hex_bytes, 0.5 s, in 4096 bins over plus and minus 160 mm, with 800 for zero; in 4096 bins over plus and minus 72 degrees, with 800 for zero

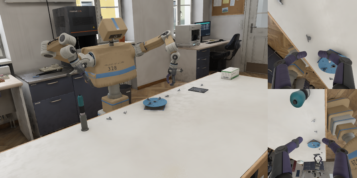R -294 367 1293, 39 90 20, -43 -1 90, 56, tips 0 -36 146, 0 36 146. L 253 526 1684, -20 98 8, 26 13 -96, 28, tips 0 23 130, 0 -22 131. Base. Camera 643, -2 31 95, 100 7 0

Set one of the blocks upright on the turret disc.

8008008008008008008D98008008008008008007DF7748888A8810CD5C70800800800800800800800800800
